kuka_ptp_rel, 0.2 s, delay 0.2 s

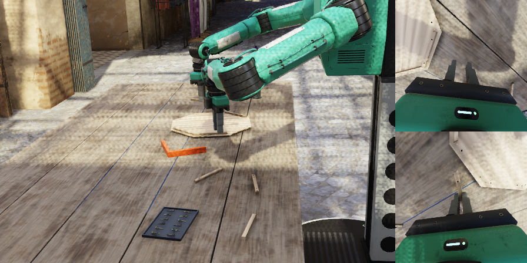R joints 73 48 -91 94 -102 78 69, 603 -288 61, -1 0 -100, 38 92 0, 8. L joints 68 39 -89 114 68 -85 103, 483 137 63, 0 1 -100, -45 89 0, 24. Torso joints 635. Base. Camera 268 1773 589, 17 -94 -31, -99 -16 -5

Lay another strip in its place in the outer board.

R: PTP_REL {A1 -0.27, A2 -5.57, A3 1.19, A4 -4.27, A5 -0.17, A6 0.93, A7 11.85}
R: GRIP(0.0)
L: PTP_REL {A1 -2.11, A2 7.13, A3 1.13, A4 3.63, A5 -0.91, A6 1.33, A7 6.32}
